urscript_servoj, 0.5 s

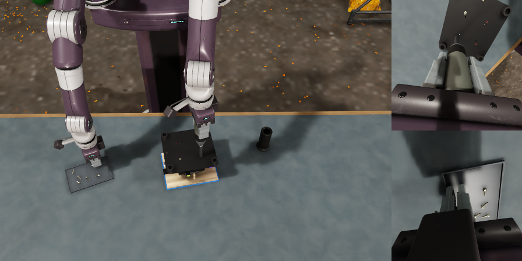R joints 5 65 42 53 0 20 -116, 473 -221 20, 0 0 -100, 93 35 0, 8. L joints -7 51 -2 92 -1 39 116, 517 138 259, -2 2 -100, -95 -31 1, 36. Torso joints 833. Base. Camera 1145 117 1101, -59 1 -81, 2 100 -1
servoj([0.0789, 1.1311, 0.7249, 0.9310, -0.0005, 0.3567, -2.0167]) # right
rq_move(233) # right
servoj([-0.1188, 0.8981, -0.0416, 1.6144, -0.0260, 0.6850, 2.0280]) # left
rq_move(158) # left
set_torso([0.833])
set_base([0.000, 0.000, 0.0000])

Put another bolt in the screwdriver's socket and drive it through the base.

servoj([0.0782, 1.1495, 0.7185, 0.9176, -0.0005, 0.3575, -2.0154]) # right
rq_move(206) # right
servoj([-0.1191, 0.9018, -0.0373, 1.6168, -0.0256, 0.6693, 2.0189]) # left
rq_move(185) # left
set_base([0.000, 0.000, -0.0001])
